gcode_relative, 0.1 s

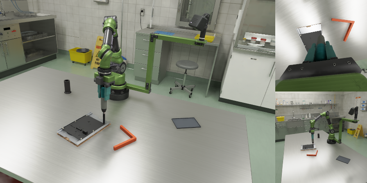R 379 115 195, 5 -1 -100, 21 98 0, 31. Camera 1200 601 703, -84 -31 -44, -38 92 7

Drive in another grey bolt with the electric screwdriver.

G91 G1 X-0.4 Y0.2 Z0.1 A0.0 B0.0 C0.0 S0.0
